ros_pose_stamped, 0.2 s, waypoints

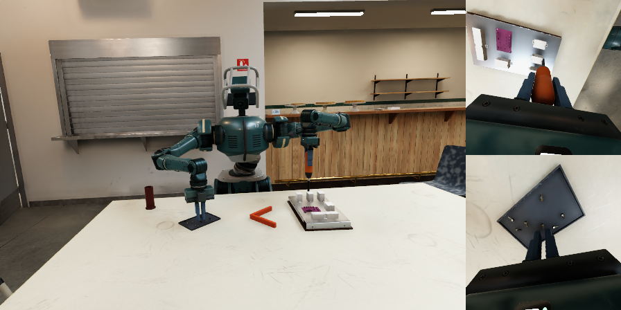R 529 -228 33, 0 0 -100, -27 96 0, 9. L 384 263 203, -1 0 -100, -100 5 1, 34. Base. Camera 1564 -147 467, -98 6 -18, 6 100 -4
right_pose: {position: {x: 0.5288, y: -0.2277, z: 0.0327}, orientation: {x: 0.139, y: -0.990, z: -0.002, w: 0.000}}
right_gripper: {position: 0.0090}
left_pose: {position: {x: 0.3841, y: 0.2628, z: 0.2030}, orientation: {x: 0.688, y: -0.725, z: -0.002, w: 0.004}}
left_gripper: {position: 0.0342}
base: {forward: 0.0000, left: 0.0000, turn_left: 0.000}

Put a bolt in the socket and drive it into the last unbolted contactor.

right_pose: {position: {x: 0.5287, y: -0.2278, z: 0.0327}, orientation: {x: 0.139, y: -0.990, z: -0.002, w: 0.000}}
right_gripper: {position: 0.0095}
left_pose: {position: {x: 0.3861, y: 0.2628, z: 0.2030}, orientation: {x: 0.688, y: -0.726, z: -0.001, w: 0.003}}
left_gripper: {position: 0.0004}
base: {forward: 0.0000, left: -0.0002, turn_left: 0.000}
